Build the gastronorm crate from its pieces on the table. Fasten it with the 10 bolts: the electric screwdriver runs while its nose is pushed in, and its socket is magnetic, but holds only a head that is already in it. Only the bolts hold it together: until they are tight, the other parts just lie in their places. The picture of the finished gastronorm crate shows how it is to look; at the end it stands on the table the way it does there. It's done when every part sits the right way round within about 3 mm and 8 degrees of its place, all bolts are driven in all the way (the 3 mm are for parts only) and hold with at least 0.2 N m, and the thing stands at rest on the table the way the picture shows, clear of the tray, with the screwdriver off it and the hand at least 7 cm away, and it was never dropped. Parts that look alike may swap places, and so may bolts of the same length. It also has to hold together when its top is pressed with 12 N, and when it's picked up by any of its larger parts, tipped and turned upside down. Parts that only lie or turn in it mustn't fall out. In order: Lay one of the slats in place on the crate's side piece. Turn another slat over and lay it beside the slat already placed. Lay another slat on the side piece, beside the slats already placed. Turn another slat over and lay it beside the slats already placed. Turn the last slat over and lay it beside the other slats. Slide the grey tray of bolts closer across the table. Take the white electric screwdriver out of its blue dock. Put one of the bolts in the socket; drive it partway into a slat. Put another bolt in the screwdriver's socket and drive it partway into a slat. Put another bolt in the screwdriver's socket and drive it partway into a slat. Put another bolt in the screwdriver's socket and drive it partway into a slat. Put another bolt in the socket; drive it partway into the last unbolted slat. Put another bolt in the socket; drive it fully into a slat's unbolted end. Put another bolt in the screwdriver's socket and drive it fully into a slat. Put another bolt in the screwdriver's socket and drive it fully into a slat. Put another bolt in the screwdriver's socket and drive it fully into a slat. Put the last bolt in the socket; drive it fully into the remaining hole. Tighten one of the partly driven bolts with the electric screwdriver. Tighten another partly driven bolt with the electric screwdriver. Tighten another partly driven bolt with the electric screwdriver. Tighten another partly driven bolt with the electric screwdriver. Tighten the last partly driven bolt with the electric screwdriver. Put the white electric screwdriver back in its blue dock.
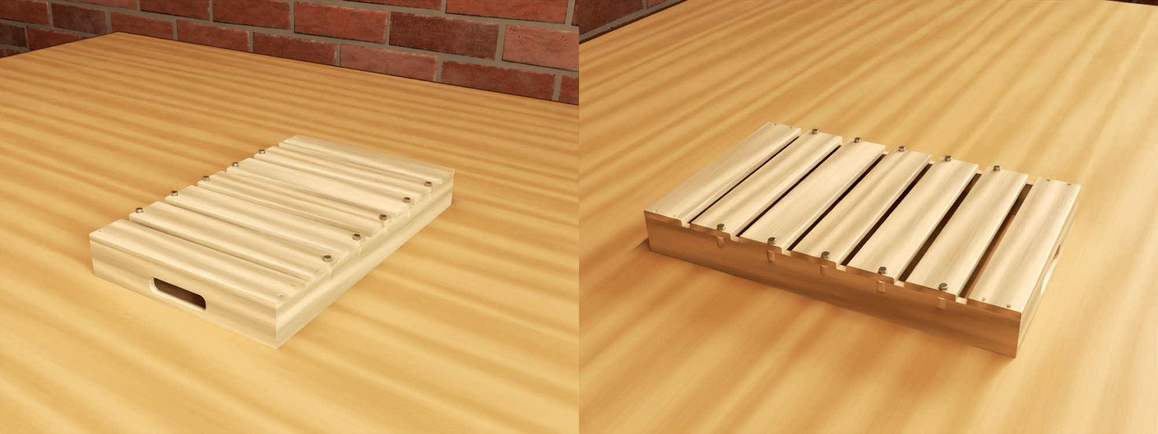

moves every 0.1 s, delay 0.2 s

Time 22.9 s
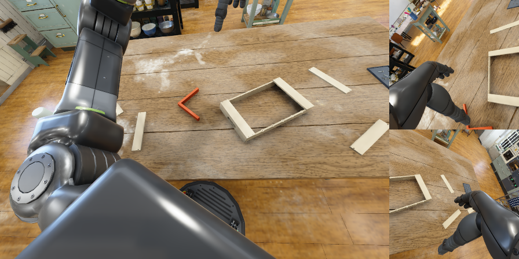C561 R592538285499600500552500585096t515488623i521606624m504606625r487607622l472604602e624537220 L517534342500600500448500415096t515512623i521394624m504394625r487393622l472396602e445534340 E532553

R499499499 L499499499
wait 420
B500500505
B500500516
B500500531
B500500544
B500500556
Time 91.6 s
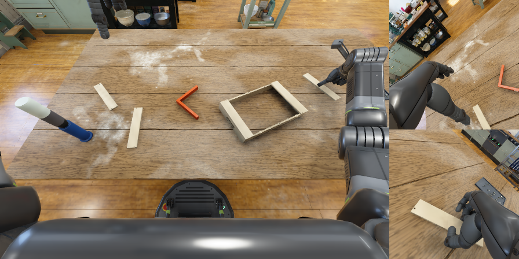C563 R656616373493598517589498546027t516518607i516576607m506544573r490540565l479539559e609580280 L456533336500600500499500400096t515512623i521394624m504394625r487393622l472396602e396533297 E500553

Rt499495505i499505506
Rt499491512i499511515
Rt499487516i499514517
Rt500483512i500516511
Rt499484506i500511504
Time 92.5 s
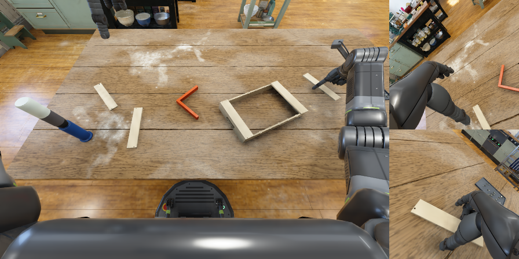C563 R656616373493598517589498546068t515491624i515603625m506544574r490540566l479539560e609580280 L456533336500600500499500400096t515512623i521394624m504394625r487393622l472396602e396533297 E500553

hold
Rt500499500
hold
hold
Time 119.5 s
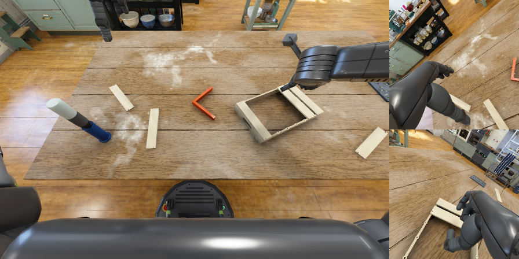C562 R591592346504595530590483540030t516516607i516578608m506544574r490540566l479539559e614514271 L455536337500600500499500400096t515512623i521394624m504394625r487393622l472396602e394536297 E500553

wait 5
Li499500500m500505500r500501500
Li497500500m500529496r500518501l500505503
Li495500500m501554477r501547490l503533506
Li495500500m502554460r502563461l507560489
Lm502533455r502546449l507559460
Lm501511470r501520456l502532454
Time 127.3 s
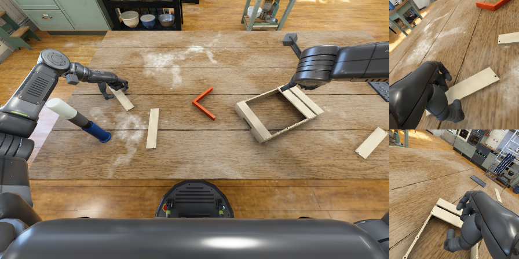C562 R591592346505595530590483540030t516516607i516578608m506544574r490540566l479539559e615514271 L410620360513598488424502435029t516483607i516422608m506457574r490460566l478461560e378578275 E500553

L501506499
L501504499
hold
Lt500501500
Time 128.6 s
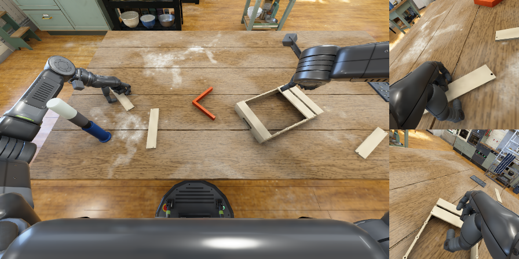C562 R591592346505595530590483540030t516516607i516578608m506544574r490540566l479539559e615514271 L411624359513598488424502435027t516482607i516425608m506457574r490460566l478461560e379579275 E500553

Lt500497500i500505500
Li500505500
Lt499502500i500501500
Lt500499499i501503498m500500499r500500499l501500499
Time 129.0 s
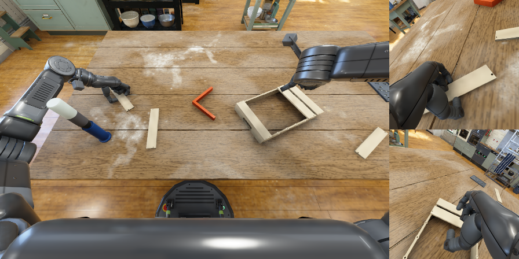C562 R591592346505595530590483540030t516516607i516578608m506544574r490540566l479539559e615514271 L411624359513598488424502435021t516479607i517430608m506457574r490460566l478461559e379579275 E500553

Lt500498499m500500497r500500497l501499498
Lt501496499i501504499l501500497
Lt500496499m500500497r500500497
L500500499t500496499i500505499m500500497r500500497l500500498
Lt500496499i500506499m500500497l500499498
Lt500495499i501507498m500500497r500500497
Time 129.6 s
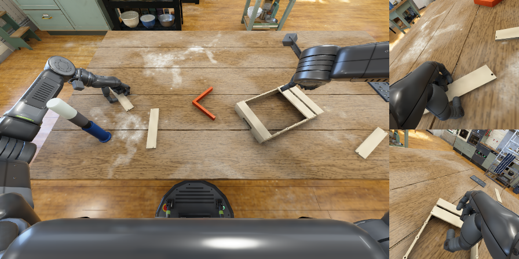C562 R591592346505595530590483540030t516516607i516578608m506544574r490540566l479539559e615514271 L411624359513598488424502435020t517478606i517430608m506457571r490460563l479461557e379579275 E500553

Li501508497m500500497r500499498l500499498
Lt500494498m500500497r500499498l500499498
L500500499t500493498i501509497r500499498l500499498
Lm500499498r499499498l500499498
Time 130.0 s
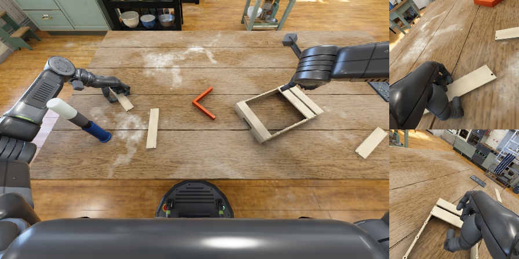C562 R591592346504595530590483540030t516516607i516578608m506544574r490540566l479539559e615514271 L411624359513598488424502435019t517478607i517430608m506457567r490459560l479460554e379579275 E500553

Lm500499498r499499498l500499498
hold
Lm500499498r500499498
Le514524501
Lr500499499
hold
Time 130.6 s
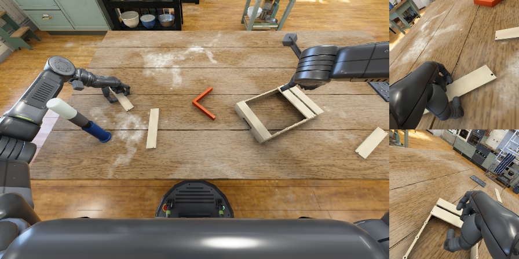C562 R591592346505595530590483540030t516516607i516578608m506544574r490540566l479539559e615514271 L410624359513598488424502436020t517478607i517430608m506455563r490458557l478458551e380582275 E500553

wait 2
Lt501493497
L500499499
L501496499
L501491499
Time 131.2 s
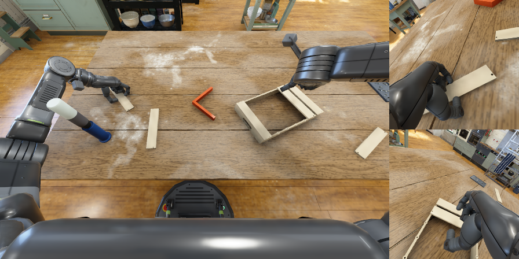C562 R591592346504595530590483540030t516516607i516578608m506544574r490540566l479539559e615514271 L411624359513598488424502435020t517478607i517430608m506455563r490457556l478458551e382585275 E500553

L501485500
L501482500
L500484499
L500488499
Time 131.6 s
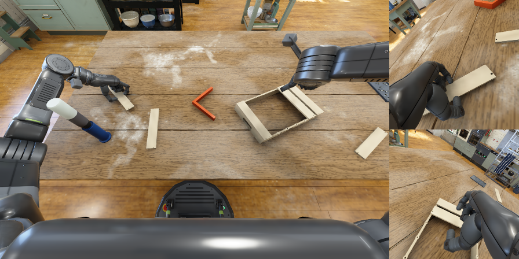C562 R591592346505595530590483540030t516516607i516578608m506544574r490540566l479539559e615514271 L411620359513598488424502435020t518478607i517430608m506455563r490457556l478458551e382583276 E500553

L500493499t499493497
hold
hold
hold
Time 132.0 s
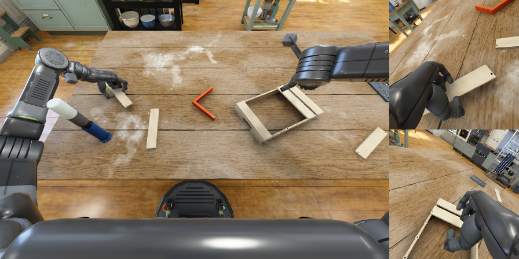C562 R591592346505595530590483540030t516516607i516578608m506544574r490540566l479539559e615514271 L411617359513598488424502435020t518478607i517430608m506455563r490457556l478458551e381582276 E500553

hold
R500494499 L500494499
R500486498501500500500e498487498 L500485499e507495501
R500476498e495475497 L500476499501500500500e512487501
R500471498e493467498 L500471498e515478501
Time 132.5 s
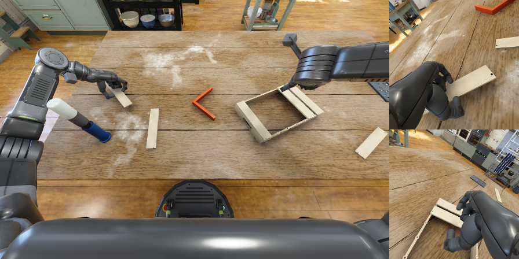C562 R591591346505595530590483540030t516516607i516578608m506544574r490540566l479539559e615513270 L411616359513598488424502435020t517478607i517430608m506455563r490457556l478458551e382582276 E500553

R500472498e493468499 L500472498e515475501
R501475500e494471500 L501475500e516475502
R501480501e496476501 L501481500e515479502
R500489501499500500500 L500489500499500501500e513487502
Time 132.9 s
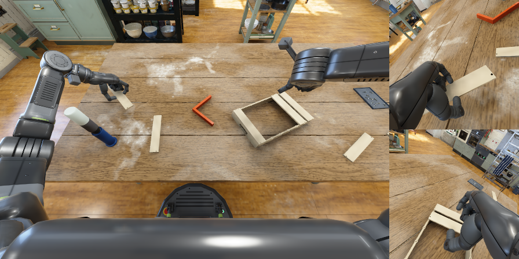C561 R593589351504595531589482541030t516516607i516578608m506544574r490540566l479539559e615510274 L412614361513598489425503434020t517478607i517430608m506455563r490457556l478458551e390583279 E500553

R500496500 L500497499
hold
hold
hold
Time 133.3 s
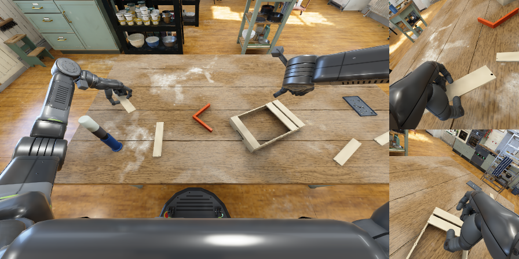C559 R590595354505595530590483540030t516516607i516578608m506544574r490540566l479539559e610515277 L409620366513598487424502435020t517478607i517430608m506455563r490457556l478458551e389589284 E500553

R500498498
hold
hold
Li502510496
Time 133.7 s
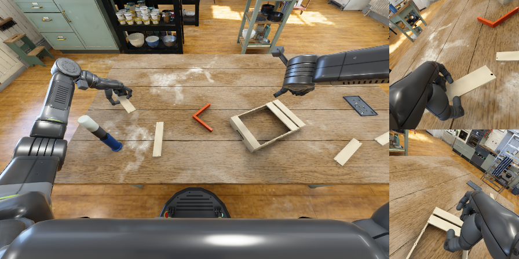C560 R589594353505595530590483541030t516516607i516578608m506544574r490540566l479539559e610514277 L409619365513598488424502435020t517478607i517430608m506455563r490457556l478458551e389588283 E500553

Lt499493498
hold
hold
hold
Lt500493497
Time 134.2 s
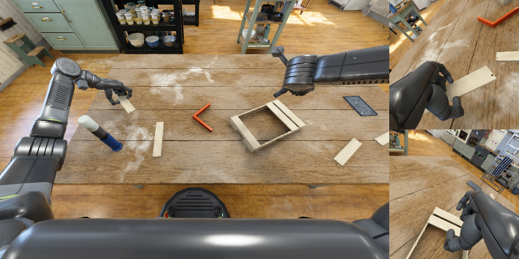C560 R590594353505595530590483541030t516516607i516578608m506544574r490540566l479539559e610514277 L409619365513598488424502435020t517478607i517430608m506455563r490457556l478458551e389588283 E500553

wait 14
Lt501493497
hold
R501499499 L500498499
R505497496501501501500 L501495496499499498500i501509496
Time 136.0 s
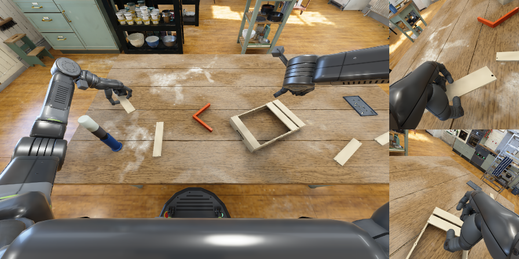C560 R590594353505595530590483541030t516516607i516578608m506544574r490540566l479539559e610514277 L409619365513598488424502435020t517478607i517430608m506455563r490457556l478458551e389588283 E500553

R510495492503502503500 L501491493498499496500
R519492485506503506500 L501485487496498493500
R526490478508505509500 L502478483494497490500
R529491473509506512500 L503473478491496487500
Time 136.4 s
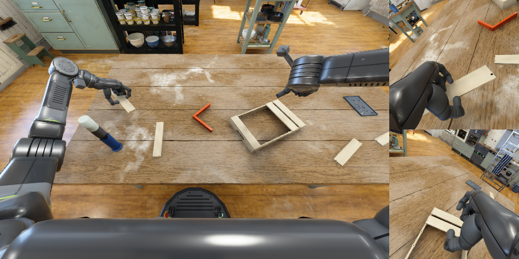C560 R593592351502594534591485538030t516516607i516578608m506544574r490540566l479539559e615516271 L410616363518597485425504434020t518478607i517430608m506455563r490457556l478458551e388588282 E500553

R528493471510506514500 L504470475490495485500
R523498472510504515500 L504469474489495485500
R516503473510503516500 L505470474488494485500t499493497
R507507477509502517500 L505470475487494486500
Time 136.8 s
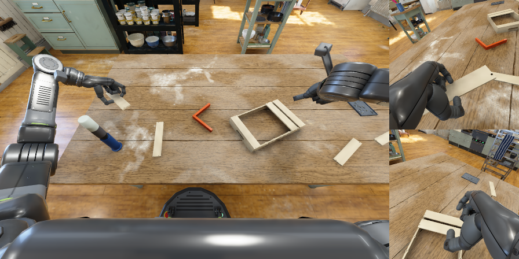C560 R604590340487587547596498529030t516516607i516578608m506544574r490540566l479539559e630531248 L412605353538589475431509428020t518478607i517431608m506455563r490457556l478458551e384589278 E500553

R500510482509502517500e503587459 L506470476487494487500
R492512488508501517500 L507469478487493487500e496504490
R484512493508499517500e492548478 L508471479487493488500
R475512499508497517500 L510474480486492489500
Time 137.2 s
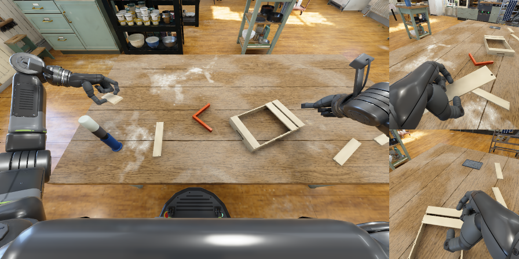C559 R603593334469575558594517528030t516516607i516578608m506544574r490540566l479539559e632564231 L415592343556575465440507421020t517478607i517430608m506455563r490457556l478458551e381590273 E500553

R469508505508495517500 L512473482485492490500
R461507510507493517500 L514474483485491491500
R456507513507492516500 L514475484485491492500
R452505516507491515500 L515476485485490493500
